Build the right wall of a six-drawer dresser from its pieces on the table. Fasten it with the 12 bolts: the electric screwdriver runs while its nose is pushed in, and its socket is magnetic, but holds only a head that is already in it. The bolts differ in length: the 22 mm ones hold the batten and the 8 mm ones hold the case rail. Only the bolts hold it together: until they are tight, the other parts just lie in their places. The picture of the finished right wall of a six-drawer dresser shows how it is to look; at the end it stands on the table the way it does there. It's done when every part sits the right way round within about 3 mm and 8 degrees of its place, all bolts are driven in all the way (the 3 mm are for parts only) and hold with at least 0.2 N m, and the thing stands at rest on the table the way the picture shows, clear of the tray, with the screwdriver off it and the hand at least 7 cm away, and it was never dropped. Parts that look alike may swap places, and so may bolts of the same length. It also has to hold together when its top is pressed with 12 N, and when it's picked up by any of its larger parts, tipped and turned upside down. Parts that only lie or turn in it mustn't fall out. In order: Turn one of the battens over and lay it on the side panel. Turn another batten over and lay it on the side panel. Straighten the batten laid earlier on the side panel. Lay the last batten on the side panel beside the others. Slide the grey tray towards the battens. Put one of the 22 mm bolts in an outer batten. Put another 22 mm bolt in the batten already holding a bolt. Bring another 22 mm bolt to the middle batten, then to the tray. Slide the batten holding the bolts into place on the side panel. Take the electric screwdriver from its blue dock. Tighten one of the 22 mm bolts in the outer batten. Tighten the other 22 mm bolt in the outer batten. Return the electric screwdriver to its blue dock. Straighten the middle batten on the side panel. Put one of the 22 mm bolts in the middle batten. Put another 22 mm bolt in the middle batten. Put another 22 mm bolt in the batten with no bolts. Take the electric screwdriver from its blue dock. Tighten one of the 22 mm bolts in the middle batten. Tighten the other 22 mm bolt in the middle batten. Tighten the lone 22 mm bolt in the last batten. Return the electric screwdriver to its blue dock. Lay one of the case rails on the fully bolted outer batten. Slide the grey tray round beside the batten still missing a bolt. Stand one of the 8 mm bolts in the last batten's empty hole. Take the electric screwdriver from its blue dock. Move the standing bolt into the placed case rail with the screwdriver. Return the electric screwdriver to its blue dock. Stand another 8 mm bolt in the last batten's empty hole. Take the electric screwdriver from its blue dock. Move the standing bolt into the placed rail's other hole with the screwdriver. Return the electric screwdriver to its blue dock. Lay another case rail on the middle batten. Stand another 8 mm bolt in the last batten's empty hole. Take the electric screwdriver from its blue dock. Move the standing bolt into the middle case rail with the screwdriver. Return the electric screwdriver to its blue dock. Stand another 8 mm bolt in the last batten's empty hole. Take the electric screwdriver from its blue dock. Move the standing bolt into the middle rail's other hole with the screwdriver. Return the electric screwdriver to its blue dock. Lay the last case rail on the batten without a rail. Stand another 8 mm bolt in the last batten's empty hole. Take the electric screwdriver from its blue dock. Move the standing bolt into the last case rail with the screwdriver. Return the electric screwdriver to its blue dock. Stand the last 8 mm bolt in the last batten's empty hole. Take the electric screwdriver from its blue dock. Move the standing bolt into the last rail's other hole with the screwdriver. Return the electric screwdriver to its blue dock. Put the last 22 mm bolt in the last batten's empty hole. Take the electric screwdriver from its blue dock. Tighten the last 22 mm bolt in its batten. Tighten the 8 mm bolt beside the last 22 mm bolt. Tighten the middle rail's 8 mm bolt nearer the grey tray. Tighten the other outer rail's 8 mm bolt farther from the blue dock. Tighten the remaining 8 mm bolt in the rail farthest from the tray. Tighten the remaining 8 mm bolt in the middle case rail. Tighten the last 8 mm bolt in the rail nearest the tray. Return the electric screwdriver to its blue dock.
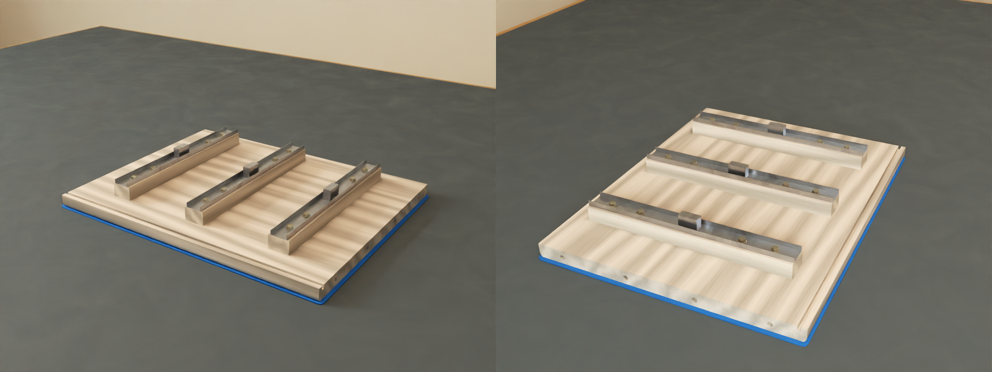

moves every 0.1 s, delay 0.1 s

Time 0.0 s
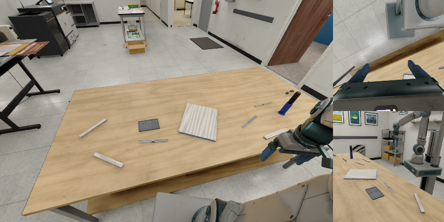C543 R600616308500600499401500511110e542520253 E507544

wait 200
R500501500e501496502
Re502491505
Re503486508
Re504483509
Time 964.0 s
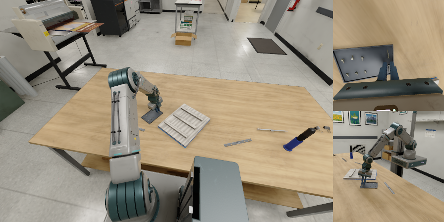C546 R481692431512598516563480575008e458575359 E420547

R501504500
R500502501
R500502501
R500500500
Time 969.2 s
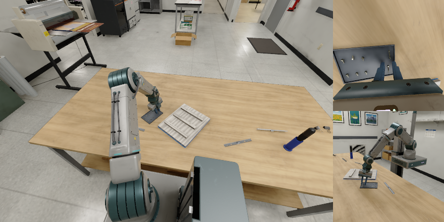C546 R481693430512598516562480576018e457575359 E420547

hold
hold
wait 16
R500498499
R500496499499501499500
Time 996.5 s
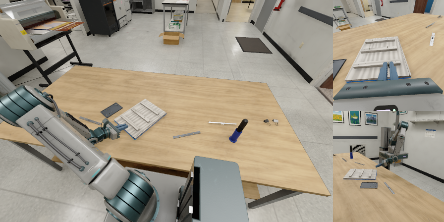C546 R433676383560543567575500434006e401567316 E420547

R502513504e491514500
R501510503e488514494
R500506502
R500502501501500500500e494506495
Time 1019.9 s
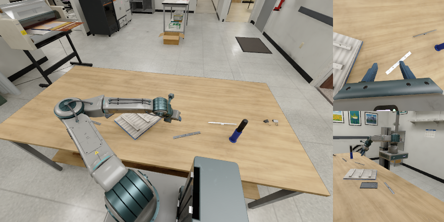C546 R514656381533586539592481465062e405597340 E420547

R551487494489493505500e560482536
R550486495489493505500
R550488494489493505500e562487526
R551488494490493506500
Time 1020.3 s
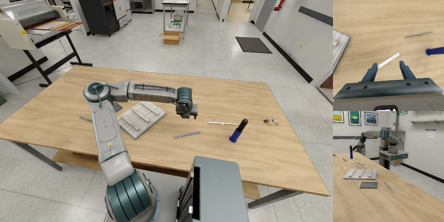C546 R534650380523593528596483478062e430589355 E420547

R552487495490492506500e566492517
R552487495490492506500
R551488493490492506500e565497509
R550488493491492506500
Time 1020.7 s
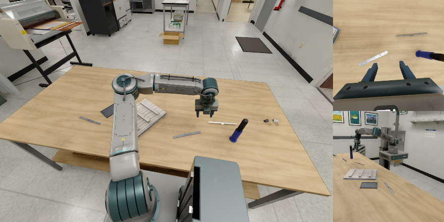C546 R558644377511598514599490492062e463584363 E420547

R551489492491493507500e566500500
R550489493492493506500
R549489493494494505500e562503491
R546491494496495504500
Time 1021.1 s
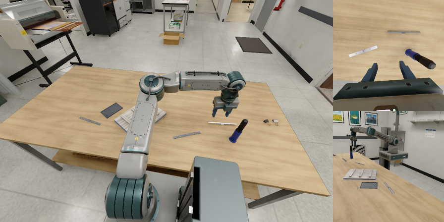C546 R578640374501600503600498503062e490585362 E420547

R544494493497497503500
R542497494e547506486
R540499495
R538500496
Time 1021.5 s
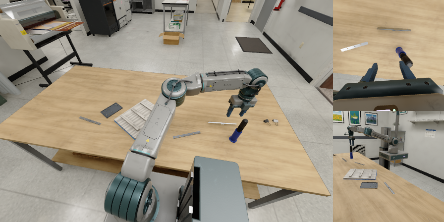C546 R593638372498600500600502506062e506586358 E420547

R535499497
R529498497
R521499497
R512499498
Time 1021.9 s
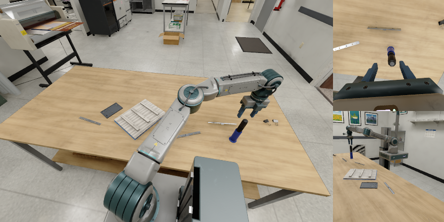C546 R607638371499600500600501505062e523589349 E420547

R505499499
hold
hold
hold
hold
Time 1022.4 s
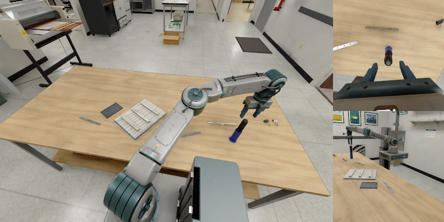C546 R609638371499600501600501505062e525589348 E420547

R500500500
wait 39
R500501500
R500504499
R500509498e499507503
R500515497500499500500
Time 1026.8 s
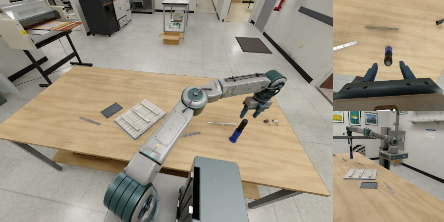C546 R609639370499600501600501506062e525589348 E420547

R500522497
R500527497
R500530498
R500531499
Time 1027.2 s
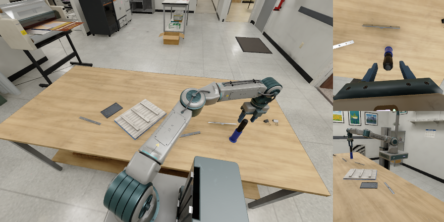C546 R609649369499600501600501506062e524594351 E420547

R501530500e499517505
R501527500
R500523500
R499517500
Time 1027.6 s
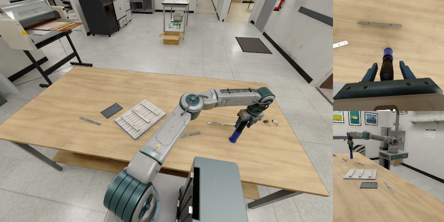C546 R609661369499600500600501506062e524600352 E420547

R499509500
R500504500
hold
hold
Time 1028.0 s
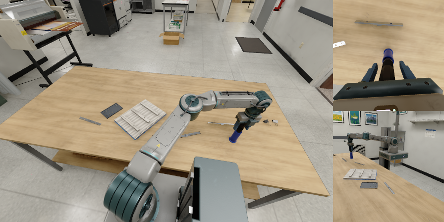C546 R609664369499600501600501506062e523602352 E420547

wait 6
R500500500500500500460
R500500500500500500460
R500500500500500500460
R501500500500500499490
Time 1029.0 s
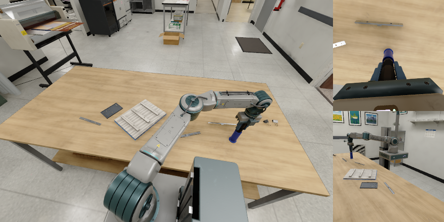C546 R609664369499600500600501506029e523602353 E420547

R501500500500500499490
R501500500500500500490
hold
hold
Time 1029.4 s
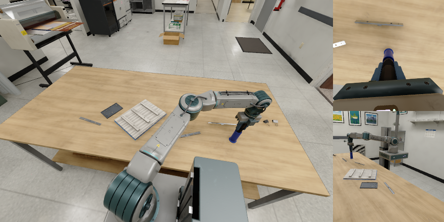C546 R609664369499600500600501506029e523602353 E420547

hold
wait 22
R501497500
R501492500
R500484501
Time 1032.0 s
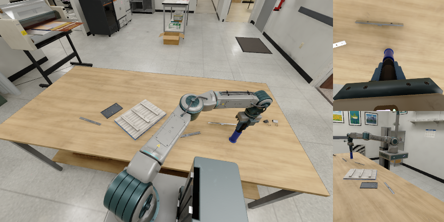C546 R609663369498600500600502506029e523602352 E420547

R499477501
R499471501
R500468500
R500464500e501485496
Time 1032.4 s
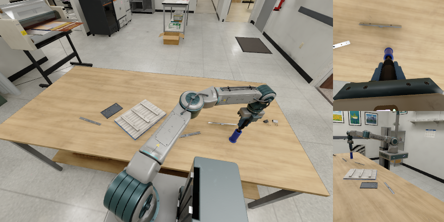C546 R609655369499600500600501506029e523598352 E420547

R500461500
R500457500
R499455500
R494458501
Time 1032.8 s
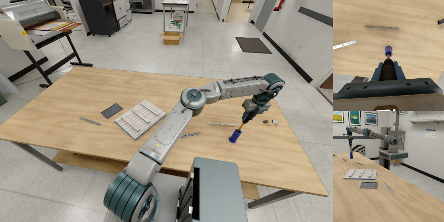C546 R609639370499600500600501506029e524591349 E420547

R487465503e490485500
R476477507500499500500
R466487509500498500500
R457497511500496500500
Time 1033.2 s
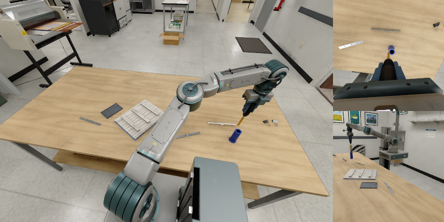C546 R600627372499600501600501508029e516583351 E420547

R452503513500495500500e449495522
R449507513500493500500
R447509514499492500500
R446508513499491500500e445498513
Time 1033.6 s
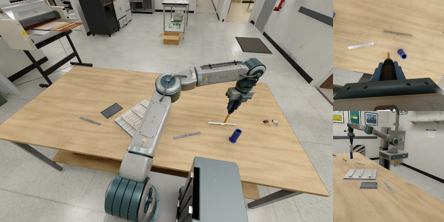C546 R583629376499600501599501515029e500581358 E420547

R445508514499491500500
R444509514500491500500e446500507
R443509514500491501500
R444509515500491501500e448501501
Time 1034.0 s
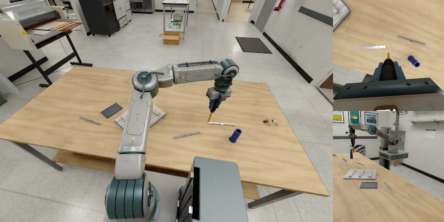C546 R557633383499600501596501529029e472580362 E420547

R445508516500491500500
R445508516500491500500e451503496
R444508515500491500500
R445507515499491500500
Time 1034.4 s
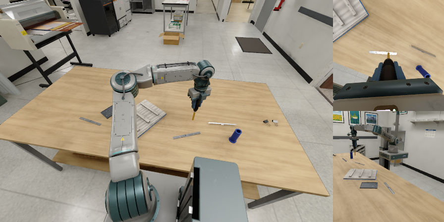C546 R538636388499600501592500540029e457580361 E420547

R445507514499491500500e457503488
R446508513500491501500
R446510513500492501500e460507486
R447509513500492500500
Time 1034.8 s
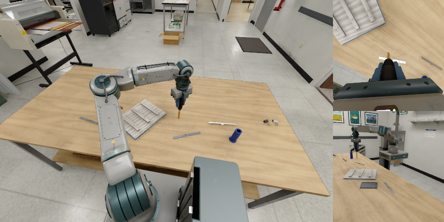C546 R513640394499600500585501552029e435581355 E420547

R447510513500491500500
R447508514500491501500e466505484
R446508514500491501500
R447509516500491500500
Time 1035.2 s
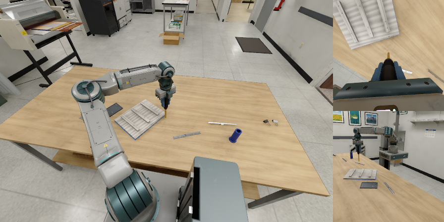C546 R491645400499600500578501562029e421585348 E420547

R447509516500491500500e473509483
R448509516500491500500
R449510515500492500500
R455511513500493500500e482508487
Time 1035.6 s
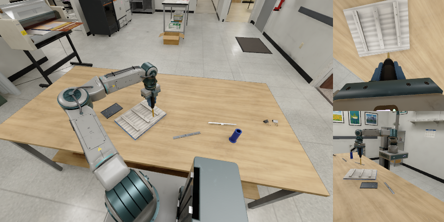C546 R470649406499600499570501571029e411587341 E420547

R465510509501494500500
R478509505
R488506502500498501500
R496503500
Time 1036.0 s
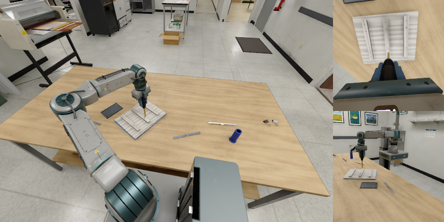C546 R460653409499600500566501575029e407590339 E420547

hold
R501499499
hold
hold
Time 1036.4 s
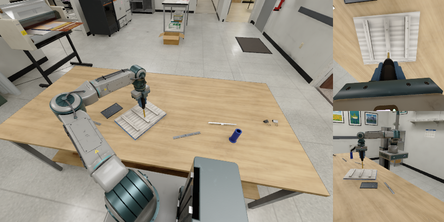C546 R459653409499600500566501575029e407590339 E420547

R500499500
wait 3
Re502492499
Re508474497
Re515459495
Re520455494
